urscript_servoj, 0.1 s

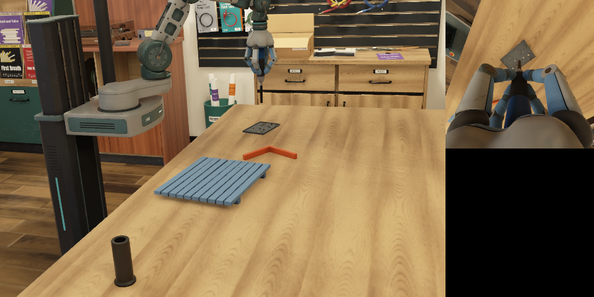R joints -56 19 26 85 0 70 46, 492 396 1000, 0 0 -100, 99 -15 0, 25, tips 0 -23 155, 21 0 156, 0 21 156, -23 0 156. Torso joints 593. Base. Camera 994 -1666 1400, -30 90 -32, 95 30 -5
servoj([-0.9841, 0.3341, 0.4457, 1.4755, 0.0026, 1.2214, 0.7968])
rq_move(215)
set_thumb([0.000, -0.023, 0.155])
set_index([0.021, 0.000, 0.156])
set_middle([0.000, 0.021, 0.156])
set_ring([-0.023, 0.000, 0.156])
set_torso([0.593])
set_base([0.000, 0.000, 0.0000])

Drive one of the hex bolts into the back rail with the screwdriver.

servoj([-1.0238, 0.3727, 0.4684, 1.4703, 0.0011, 1.2045, 1.0873])
rq_move(238)
set_thumb([0.000, -0.002, 0.144])
set_index([-0.011, -0.004, 0.134])
set_middle([-0.003, -0.008, 0.138])
set_ring([0.013, -0.004, 0.131])
set_base([0.000, 0.000, -0.0003])
